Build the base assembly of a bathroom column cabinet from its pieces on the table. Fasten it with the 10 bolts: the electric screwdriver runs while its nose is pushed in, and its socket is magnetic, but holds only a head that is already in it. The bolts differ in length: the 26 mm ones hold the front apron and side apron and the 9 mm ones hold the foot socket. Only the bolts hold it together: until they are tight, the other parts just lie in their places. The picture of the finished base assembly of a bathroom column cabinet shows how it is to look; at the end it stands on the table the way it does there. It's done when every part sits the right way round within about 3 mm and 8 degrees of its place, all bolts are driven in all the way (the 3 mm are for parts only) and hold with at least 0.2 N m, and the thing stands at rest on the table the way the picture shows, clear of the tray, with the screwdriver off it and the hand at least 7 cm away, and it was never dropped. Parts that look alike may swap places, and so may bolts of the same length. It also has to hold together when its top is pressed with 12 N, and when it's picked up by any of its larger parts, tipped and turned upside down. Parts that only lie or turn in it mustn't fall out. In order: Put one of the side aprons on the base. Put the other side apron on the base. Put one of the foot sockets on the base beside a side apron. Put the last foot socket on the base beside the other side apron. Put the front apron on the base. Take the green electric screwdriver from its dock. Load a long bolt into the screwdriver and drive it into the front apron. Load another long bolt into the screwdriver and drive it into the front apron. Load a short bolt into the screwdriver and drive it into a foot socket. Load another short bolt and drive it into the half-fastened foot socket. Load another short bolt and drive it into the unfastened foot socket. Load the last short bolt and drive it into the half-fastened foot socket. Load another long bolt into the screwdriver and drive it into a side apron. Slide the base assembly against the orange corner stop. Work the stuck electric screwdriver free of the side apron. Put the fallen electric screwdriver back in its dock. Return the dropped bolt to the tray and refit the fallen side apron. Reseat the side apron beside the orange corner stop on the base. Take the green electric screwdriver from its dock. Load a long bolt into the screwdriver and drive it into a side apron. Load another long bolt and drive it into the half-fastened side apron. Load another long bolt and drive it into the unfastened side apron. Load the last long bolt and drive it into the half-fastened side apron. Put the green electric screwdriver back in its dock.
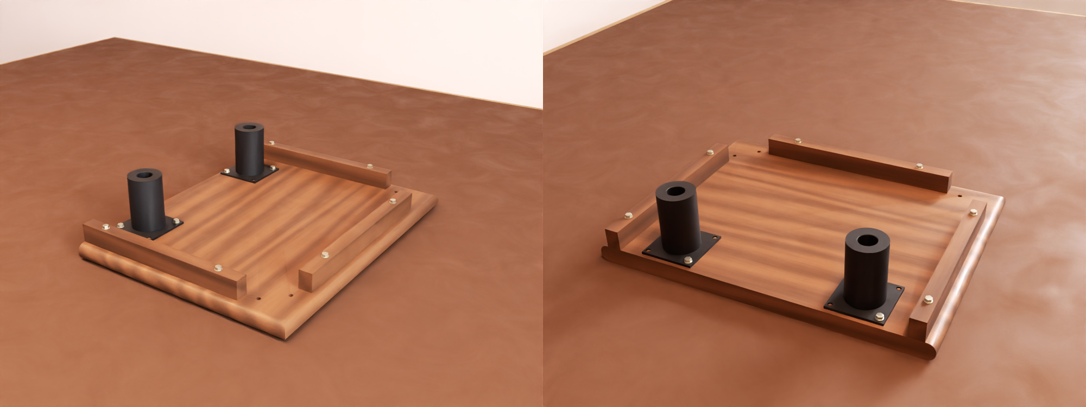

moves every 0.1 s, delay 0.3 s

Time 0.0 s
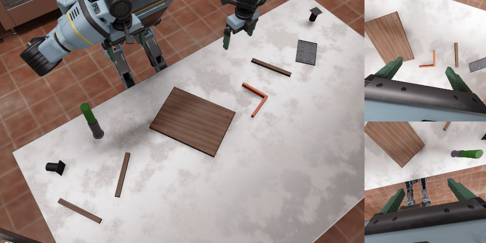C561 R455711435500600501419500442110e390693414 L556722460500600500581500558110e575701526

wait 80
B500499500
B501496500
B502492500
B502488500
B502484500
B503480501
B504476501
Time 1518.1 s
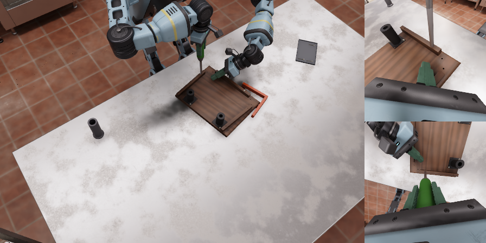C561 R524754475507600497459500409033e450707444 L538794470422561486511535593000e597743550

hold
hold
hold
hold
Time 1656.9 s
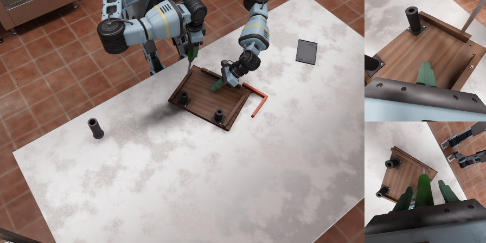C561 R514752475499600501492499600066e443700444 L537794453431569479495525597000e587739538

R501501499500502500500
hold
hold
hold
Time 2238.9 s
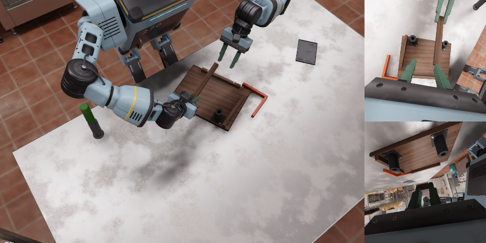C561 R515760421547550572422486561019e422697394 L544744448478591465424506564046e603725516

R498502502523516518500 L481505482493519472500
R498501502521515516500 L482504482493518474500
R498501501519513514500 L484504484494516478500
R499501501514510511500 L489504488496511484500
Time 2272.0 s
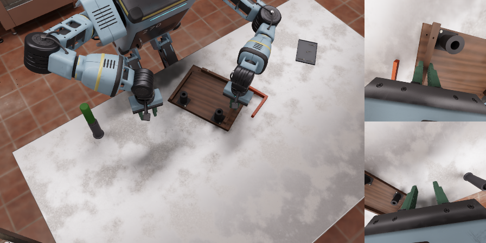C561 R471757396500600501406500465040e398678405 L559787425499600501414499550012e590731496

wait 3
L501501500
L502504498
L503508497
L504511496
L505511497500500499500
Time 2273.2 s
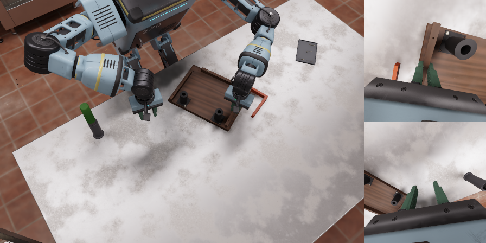C561 R471757396500600501406500465040e398678405 L561792424500600501413500550012e589733496

hold
hold
hold
hold
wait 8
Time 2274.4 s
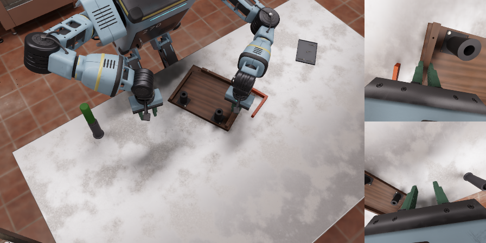C561 R471757396500600501406500465040e398678405 L562793424500600501413500550012e589733496

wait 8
L500502500
L500503500
L500504500
L500504500
L500504500
L500504500
L500504500
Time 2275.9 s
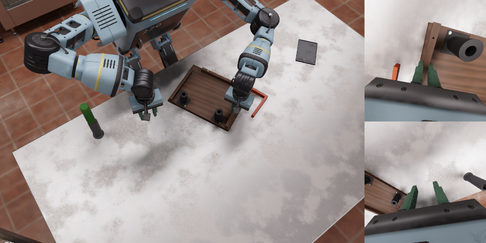C561 R471757396500600501406500465040e398678405 L562794424500600501413500550012e589734496

hold
hold
hold
hold
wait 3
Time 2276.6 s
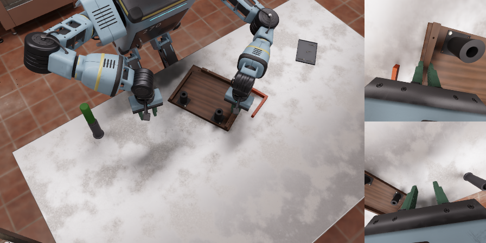C561 R471757397500600501406500465040e398678405 L561795424500600500413500550012e589734496

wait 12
L500504500500500500515
L500502500500500500512
L500499500500500500515
L500493500
L499486501500500500512
L499477501
L500473500500500500506
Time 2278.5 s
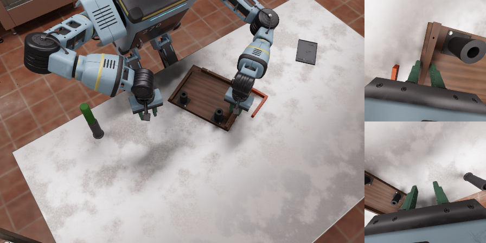C561 R471757396500600501406500465040e398678405 L561794424500600501413500550028e589734496

L501476500
L500481500
L500488500
L500494499
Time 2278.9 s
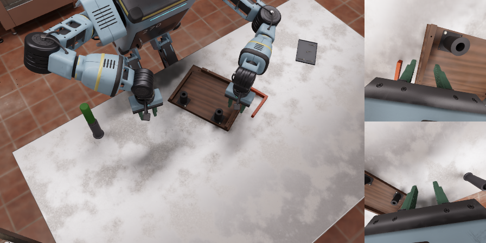C561 R471757396500600501406500465040e398678405 L561785424501600500413500550046e590729496

hold
L500500500
hold
hold
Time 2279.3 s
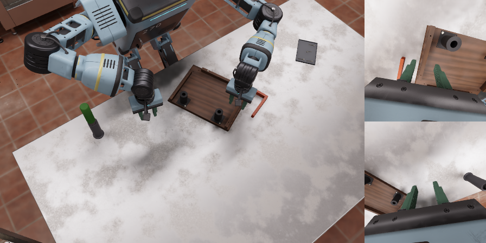C561 R471757396500600501406500465040e398678405 L561780424500600500413500550046e590727495

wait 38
R498499498500500500505 L500497500
R494497495500501500500 L500493500
R488495489500502500500 L502485503
R481493480500504500500 L504475509
R474490472500505500506 L508469519
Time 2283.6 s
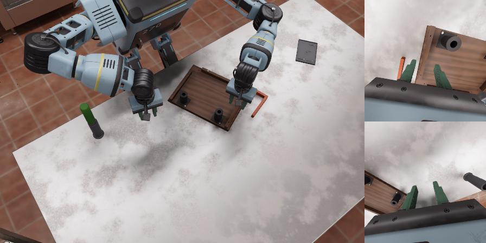C561 R470757396500600501406500465045e397678405 L561779424500600500413500550046e590726495

R468489468500506500500 L513469530
R465489466500507500505 L517470538
R466489464500508500500 L519471542501500501500
R466489463500507501505 L520472542
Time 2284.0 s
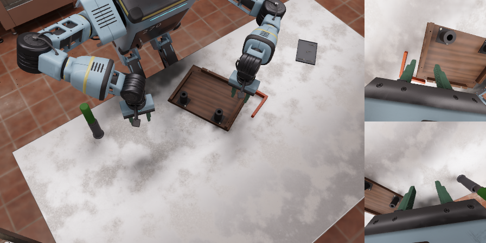C561 R461753386500600501404500471051e387681408 L564768430500600500413500550046e596721502

R463489463500507501500 L520473542e518482539
R462488464499507501505 L519474542e515477541
R464486465499507501500e493506502 L517474541
R466485465499507500504 L517475538
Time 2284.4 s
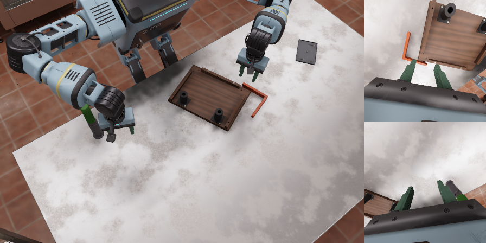C561 R446748370501600502402501482061e379685411 L572755448500600500413500550046e605715519

R464488466500508501500 L518479537e507490537
R464485465500507501500 L517479533
R466485467500506501500 L514483527e502487529
R472486472499506500500 L509487519
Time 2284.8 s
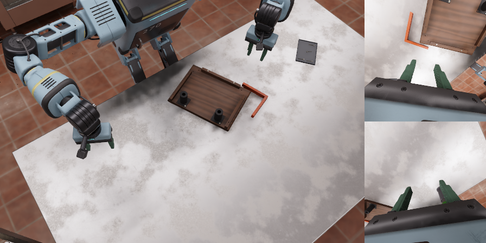C561 R429743354501600501400501493070e377687411 L580744466500600500413500550046e609709537

R478491478499505500500 L505492512
R483495484499503501500 L503496507
R490496489499502501500
R495498494 L500500501
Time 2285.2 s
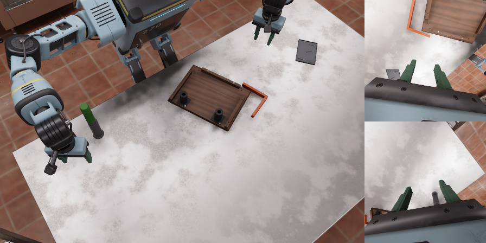C561 R415737341502600501400502503070e381686409 L585737477500600500413500550046e610705546

hold
hold
hold
hold
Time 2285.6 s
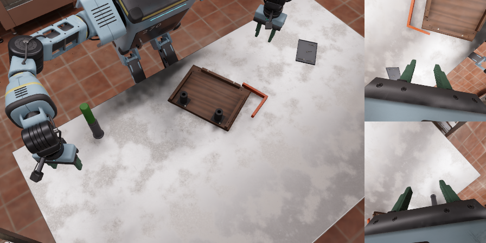C561 R411735337501600500400501505070e383685408 L586736478500600501413499550046e610705547

hold
B497502500
B488506500
B476511500
B465517500
B456522500
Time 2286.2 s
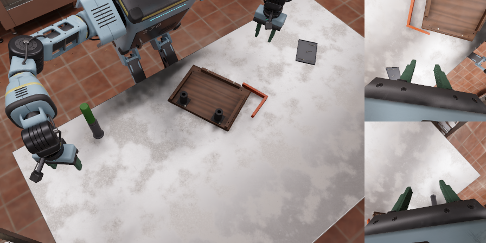C561 R411736337501600500400501505070e382685411 L586737478500600501413499550046e610705549

R500498502 B450525500
B446526500
B445526500
B447526500
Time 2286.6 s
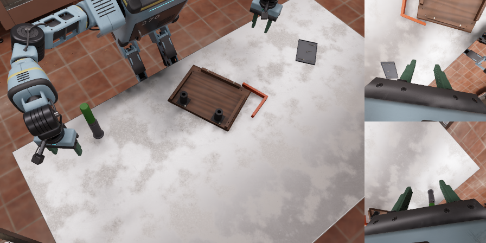C561 R409735356501600500400501505070e380685431 L583737497500600501413499550046e607705570

B452524500
B458521500
B467516501
L500500498 B477511501
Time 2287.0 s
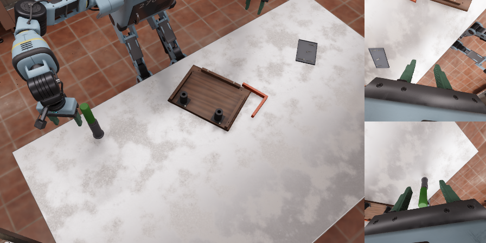C561 R404735383501600500400501505070e376685457 L578736524500600501413499550046e603705596

B488505500
hold
hold
hold
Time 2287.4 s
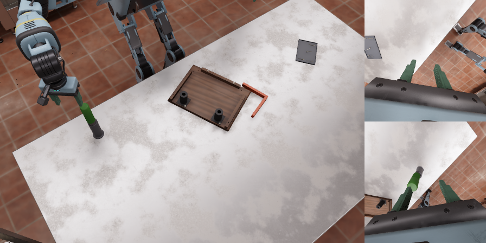C561 R403735398501600500400501505070e374685469 L576736539500600500413500550046e601705608

hold
hold
hold
hold
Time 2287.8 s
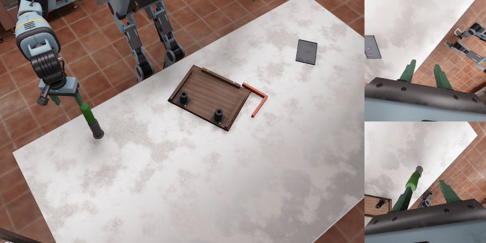C561 R403735397501600500400501505070e374685469 L577737538500600501413499550046e601705607

hold
hold
hold
hold
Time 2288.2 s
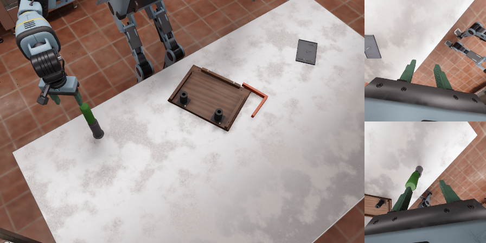C561 R403735397501600500400501505070e374685469 L576736538500600501413499550046e601705608

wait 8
R500500500500500500503
R504502499
R509504499501500501487
R517507498503500502500
R523512498504500502488
R521521500503500501500
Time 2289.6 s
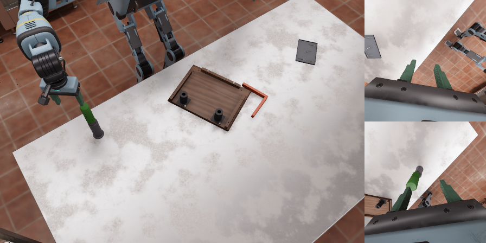C561 R404736397500600501400500505069e375685468 L576736538500600501413499550046e601705608

R514528501502500501496
R507532501
R502532500
R499529501
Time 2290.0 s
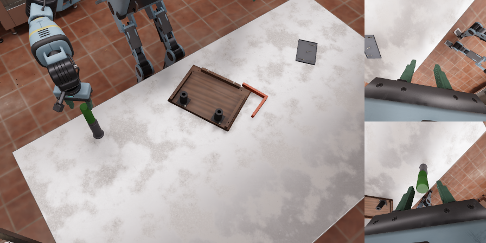C561 R413745397497600506400497505053e382686464 L577736538500600501413499550046e601705608

R499525502
R499520502
R500516502
R500511501
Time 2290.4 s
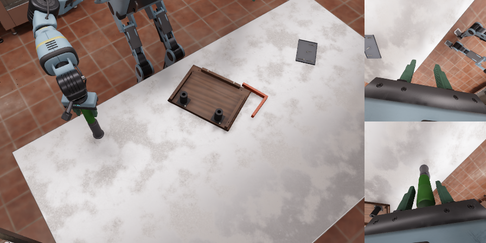C561 R413758397497600506400497505053e382690463 L576736538500600501413499550046e601705608

R500508501
hold
R499508501501500500460
R499508501501500500460
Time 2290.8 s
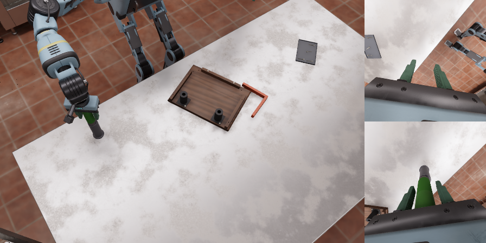C561 R413761397498600505400498506053e381692463 L577736539500600501413499550046e601705608

R498508501501500501460
R498508502501500501464
R497508502
hold
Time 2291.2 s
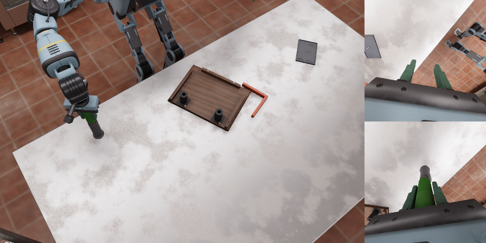C561 R414761397499600505400498506033e381692463 L577737539500600501413499550046e601705608

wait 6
R497505501
R497500501
R498490501
R500477501
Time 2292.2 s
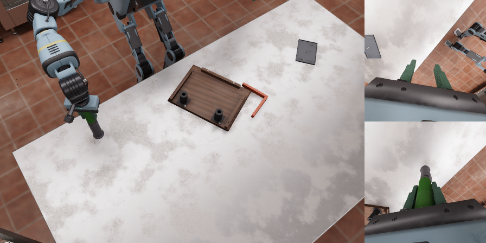C561 R414761397499600504400499506033e381692463 L577736539500600501413499550046e601705608

R502466501499500500500
R502464500498500499500
R501465499498500499500e498492504
R499465499498500499500
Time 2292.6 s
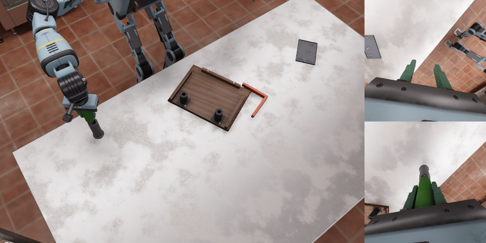C561 R413755398498600506400497506033e381688464 L576736538500600501413499550046e601705608

R498469500498500499500
R499473500497500499500
R500482499497500499500
R500488499
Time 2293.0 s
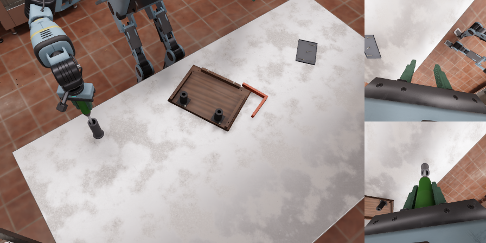C561 R413740398499600503400499506033e380684466 L576736538500600501413499550046e601705607

R500494500
R500497500
hold
hold
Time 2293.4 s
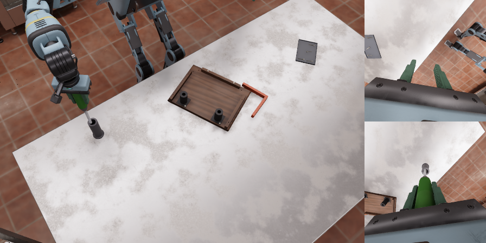C561 R413733397501600501400501505033e380682467 L576736538500600501413499550046e601705608

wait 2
B504500500
B515501500
B529503500
B543504500
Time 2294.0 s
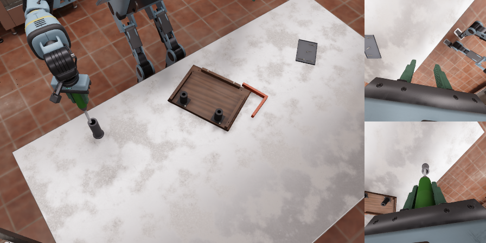C561 R413733397501600501400500506033e380682467 L576736538500600501413499550046e601705607

R504501497 B552505500
B555505501
B553504501
B547504500
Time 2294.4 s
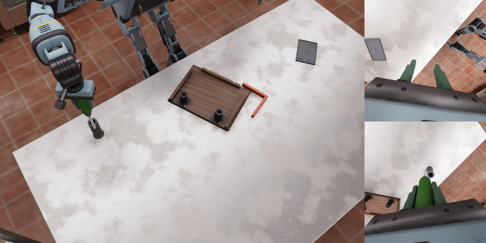C561 R422733386501600500400501506033e391682453 L586736527500600501413500550046e612705594

B536503500
B521502500
B507501500
hold
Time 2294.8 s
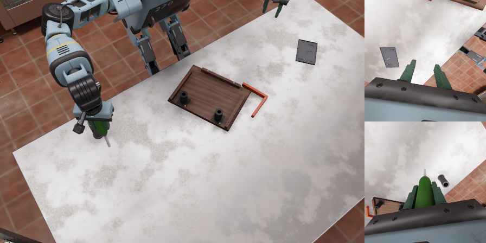C561 R437733368500600501400500505033e405682437 L601737509500600501413499550046e626705578

hold
hold
hold
hold
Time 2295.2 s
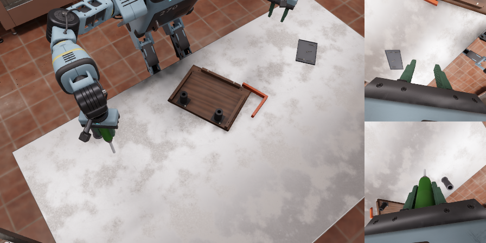C561 R439733366501600501400501505033e406682436 L602736508500600501413499550046e627705577

hold
hold
hold
hold
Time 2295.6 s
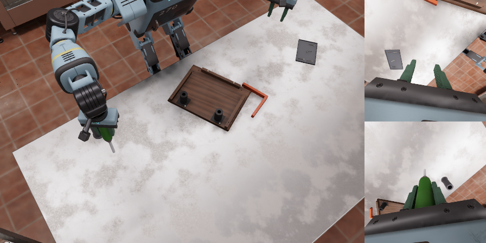C561 R439733366500600501400500505033e406682436 L602736507500600501413499550046e627705577

hold
hold
hold
hold
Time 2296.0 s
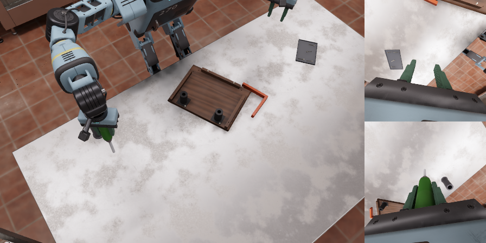C561 R439733366501600501400500505033e406682436 L603736507500600501413499550046e627705576

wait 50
Re497508498
Re496514496
Re496514496
Re497513497
Re498513497
Re498513497
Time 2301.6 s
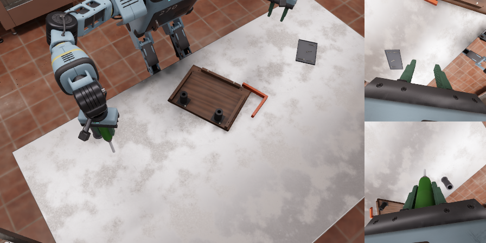C561 R439733366500600501400500505033e404687434 L602736507500600501413499550046e627705576

Re499512497
Re499512497
Re500512497
Re500511497
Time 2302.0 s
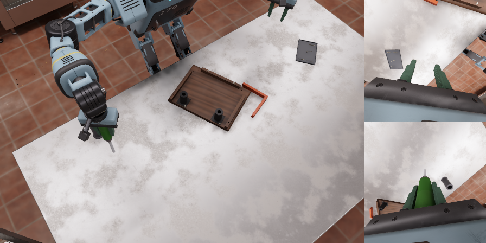C561 R439733366501600501400501505033e404693433 L602736507500600501413499550046e627706576

Re501512497
Re501510497
Re502512497
Re502510497
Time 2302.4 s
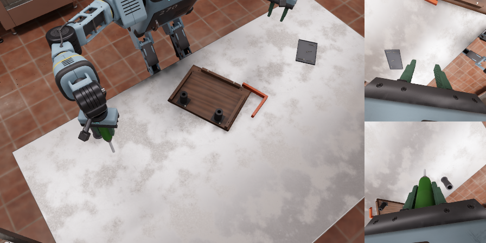C561 R439733366501600501400501505033e404698432 L603736507500600501413500550046e627705577

Re503512497
Re503509497
Re504512497
Re504510497 Le500497501
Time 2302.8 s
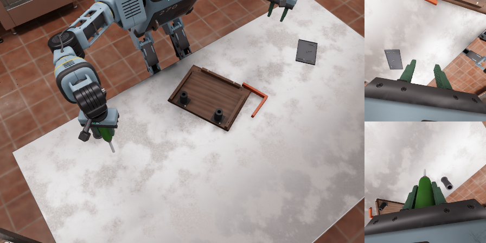C561 R440733366501600501400501505033e404703430 L603736507500600501413499550046e627705576

Re504510497
hold
hold
hold
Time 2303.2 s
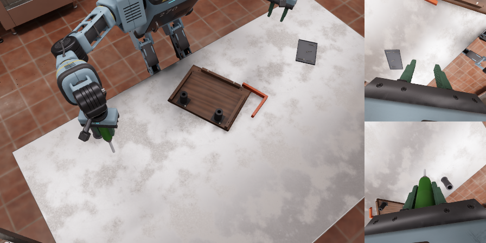C561 R440733366501600501400501505033e406708429 L603736507500600501413500550046e627706576

hold
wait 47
R502498504
R504497510
R507496520500499500500e486496507
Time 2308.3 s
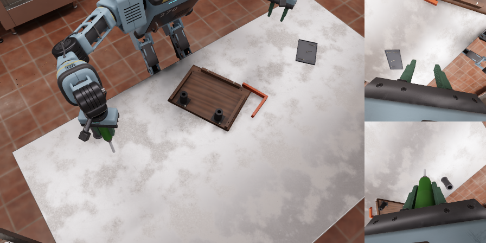C561 R439733366500600501400500505033e406708429 L603736507500600501413499550046e627706576

R511494529 Le500500500
R513494533500499500500e482493511
R514496534e483489512 Le500503499
R515493535500499499500
